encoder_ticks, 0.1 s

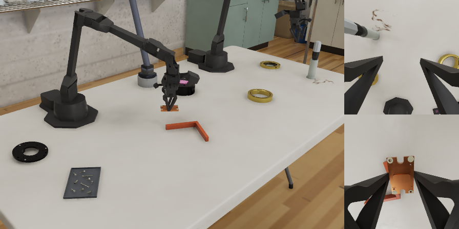R joints 37 14 99 1 67 -13, 383 -221 83, 0 1 -100, -76 65 1, 41. L joints -12 8 77 -1 85 0, 486 564 237, 16 4 -99, 22 -98 -1, 66. Camera 1310 -1138 703, -63 63 -45, 70 71 2
2473,2209,3175,2054,2807,1904,41,1909,2145,2927,2042,3012,2050,66

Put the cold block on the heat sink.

2539,2231,3129,2054,2832,1818,36,1852,2163,2894,2042,3012,2050,66
